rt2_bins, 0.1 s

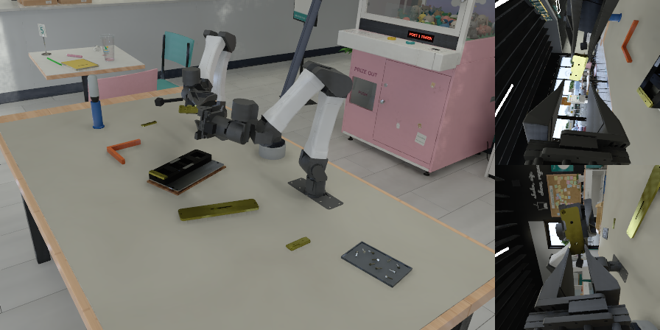R 315 -11 237, 16 99 3, 19 0 -98, 24. L 334 44 238, 40 -91 7, 18 0 -98, 42. Camera 965 1171 723, -52 -72 -45, -82 58 3

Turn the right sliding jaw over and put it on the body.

0 128 128 128 128 128 128 208 128 128 128 128 128 128 115
